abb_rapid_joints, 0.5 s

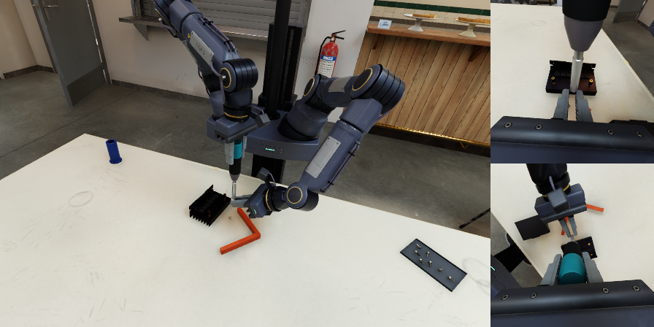R joints -14 45 30 87 -38 71 -10, 455 19 1011, -1 0 -100, 92 -39 -1, 33. L joints 14 61 9 93 37 50 42, 457 31 847, -16 -84 -52, -98 19 0, 11. Torso joints 542. Base. Camera 1037 223 1420, -78 -24 -57, -33 94 6
T_ROB_R: MoveAbsJ [-13.8,45.2,29.6,86.8,-38.4,71.1,-10.3], vmax, fine, tool0;
T_ROB_R: g_MoveTo 33.5;
T_ROB_L: MoveAbsJ [14.3,61.4,8.9,92.6,37.2,50.1,42.1], vmax, fine, tool0;
T_ROB_L: g_MoveTo 10.7;
Set_torso [541.9];
Set_base [0.0,0.0,0.0];

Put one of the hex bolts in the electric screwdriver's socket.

T_ROB_R: MoveAbsJ [-13.7,45.0,29.7,86.8,-38.3,71.4,-10.4], vmax, fine, tool0;
T_ROB_R: g_MoveTo 23.6;
T_ROB_L: MoveAbsJ [14.4,61.4,8.9,92.6,37.2,50.1,42.0], vmax, fine, tool0;
T_ROB_L: g_MoveTo 10.8;
Set_base [0.0,0.1,0.0];
